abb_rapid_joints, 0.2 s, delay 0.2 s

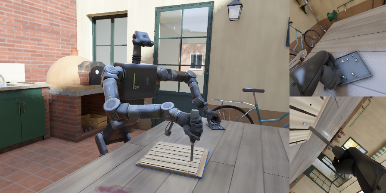R joints 58 23 -50 69 -13 -39 -30, 762 -238 931, 76 -65 -10, 62 76 -18, 0, tips 36 63 102, 20 36 70, 6 35 70, -9 30 66, -21 29 65. L joints 18 88 -53 119 16 -60 127, 374 486 762, 24 -6 -97, -51 -85 -7, 4, tips 18 -34 106, 18 -61 108, 7 -44 74, -10 -40 66, -21 -40 59. Torso joints 256. Base. Camera 1284 -922 1198, -77 62 -14, 62 78 3
T_ROB_R: MoveAbsJ [57.8,23.0,-50.4,68.8,-13.1,-38.6,-29.7], vmax, fine, tool0;
T_ROB_R: g_MoveTo 0.0;
T_ROB_R: Set_thumb [35.5,63.4,102.5];
T_ROB_R: Set_index [19.7,36.4,69.9];
T_ROB_R: Set_middle [5.8,34.8,69.7];
T_ROB_R: Set_ring [-9.0,30.4,66.2];
T_ROB_R: Set_little [-20.7,29.1,64.6];
T_ROB_L: MoveAbsJ [17.8,88.3,-52.9,118.6,16.2,-59.8,127.5], vmax, fine, tool0;
T_ROB_L: g_MoveTo 3.5;
T_ROB_L: Set_thumb [17.6,-33.7,106.0];
T_ROB_L: Set_index [18.2,-60.7,108.0];
T_ROB_L: Set_middle [6.7,-43.7,74.2];
T_ROB_L: Set_ring [-10.3,-40.5,65.7];
T_ROB_L: Set_little [-21.5,-39.5,59.2];
Set_torso [256.5];
Set_base [0.0,0.0,0.0];

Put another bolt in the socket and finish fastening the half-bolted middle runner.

T_ROB_R: MoveAbsJ [58.0,23.0,-50.4,68.8,-12.4,-38.8,-30.0], vmax, fine, tool0;
T_ROB_R: Set_thumb [34.7,65.3,101.3];
T_ROB_R: Set_index [21.6,46.1,55.2];
T_ROB_R: Set_middle [4.8,42.8,57.7];
T_ROB_R: Set_ring [-10.2,42.2,50.5];
T_ROB_R: Set_little [-21.9,41.2,46.8];
T_ROB_L: MoveAbsJ [17.6,87.9,-53.0,118.0,15.9,-59.5,127.5], vmax, fine, tool0;
T_ROB_L: g_MoveTo 3.9;
T_ROB_L: Set_thumb [17.6,-33.1,106.0];
T_ROB_L: Set_index [18.2,-60.7,107.9];
T_ROB_L: Set_middle [6.6,-43.9,73.7];
T_ROB_L: Set_ring [-10.3,-40.5,65.8];
T_ROB_L: Set_little [-21.3,-39.5,58.9];
